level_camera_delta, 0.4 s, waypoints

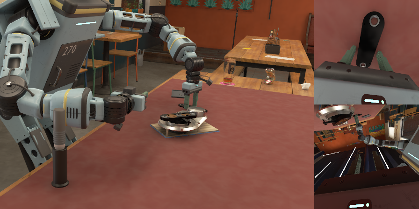R -42 343 1255, 32 0 95, -95 0 32, 35. L 198 520 1743, 0 100 1, -62 1 -79, 62. Base. Camera 532, 2 29 96, 100 -6 0

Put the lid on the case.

R500500500500500500500 L500500500499500500476 B500500500
